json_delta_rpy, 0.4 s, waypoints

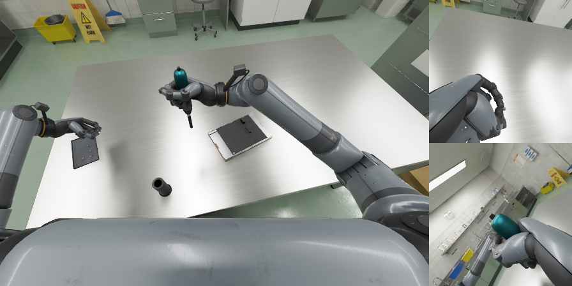R 403 124 318, -68 74 2, 74 68 1, 0, tips 38 59 105, 24 37 69, 6 36 69, -12 33 63. L 467 454 76, -11 -73 -68, -84 -30 46, 0, tips 18 -40 106, 24 -52 108, 6 -44 66, -13 -42 58. Base. Head 0 60. Camera 117 0 611, 50 0 -87, 0 -100 0

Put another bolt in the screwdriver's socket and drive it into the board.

{"right": {"position": {"x": 22.9, "y": 92.7, "z": 3.4}, "rotation": {"roll": -0.3, "pitch": -0.3, "yaw": -0.3}, "thumb": {"thumb_x": -1.0, "thumb_y": 2.9, "thumb_z": -1.1}, "index": {"index_x": 1.0, "index_y": 8.9, "index_z": -13.4}, "middle": {"middle_x": 0.0, "middle_y": 7.0, "middle_z": -11.0}, "ring": {"ring_x": -1.0, "ring_y": 9.0, "ring_z": -9.8}}, "left": {"position": {"x": 10.1, "y": -94.6, "z": 23.7}, "rotation": {"roll": -24.8, "pitch": 1.8, "yaw": -13.8}, "thumb": {"thumb_x": 0.2, "thumb_y": -1.4, "thumb_z": -0.3}, "index": {"index_x": 0.0, "index_y": 1.8, "index_z": -1.2}, "middle": {"middle_x": 0.0, "middle_y": 0.0, "middle_z": -0.5}, "ring": {"ring_x": 0.2, "ring_y": 0.8, "ring_z": 0.6}}, "head": {"pan": -0.1, "tilt": 0.0}}
